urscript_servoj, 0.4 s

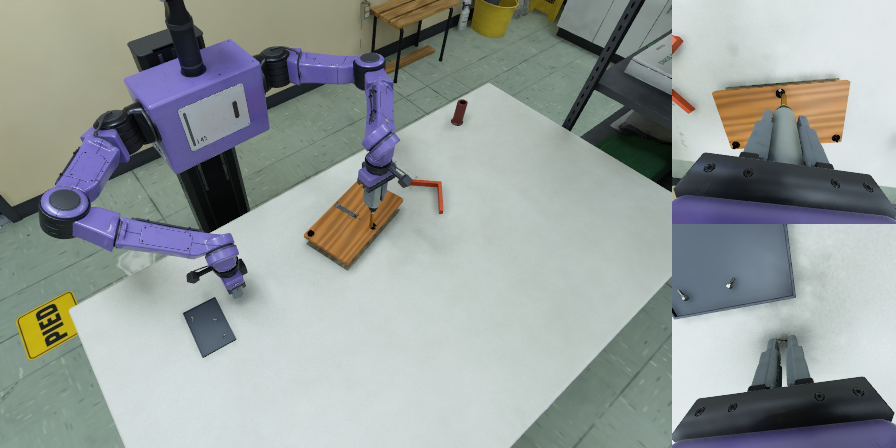R joints 101 47 57 107 -68 -75 -5, 472 -202 23, 0 0 -100, -99 10 0, 13. L joints 95 46 90 88 -49 -115 -101, 559 230 190, 1 0 -100, -2 -100 0, 32. Torso joints 696. Base. Camera 1097 -345 1088, -47 38 -79, 63 78 0
servoj([1.7655, 0.8188, 0.9941, 1.8626, -1.1940, -1.3177, -0.0954]) # right
rq_move(221) # right
servoj([1.6665, 0.7981, 1.5730, 1.5400, -0.8480, -2.0068, -1.7567]) # left
rq_move(169) # left
set_torso([0.696])
set_base([0.000, 0.000, 0.0000])

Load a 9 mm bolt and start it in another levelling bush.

servoj([1.7381, 0.8549, 1.0468, 1.8935, -1.2023, -1.3697, -0.7083]) # right
servoj([1.6735, 0.7971, 1.5731, 1.5400, -0.8406, -2.0136, -1.7517]) # left
rq_move(255) # left
set_torso([0.694])
